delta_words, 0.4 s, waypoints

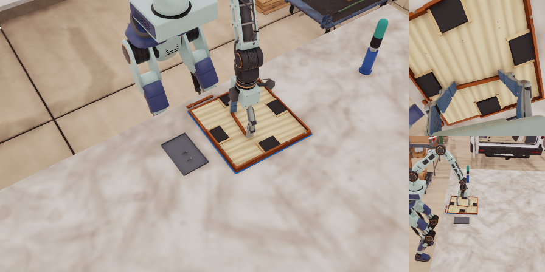R 113 1076 934, -3 100 -1, 41 0 -91, 112. Base. Camera 1099, -1 78 63, 100 1 0

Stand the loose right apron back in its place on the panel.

R left 14 up 34 near 8 tipaway 6 ccw 1 tipright 13 close 8 B500500500
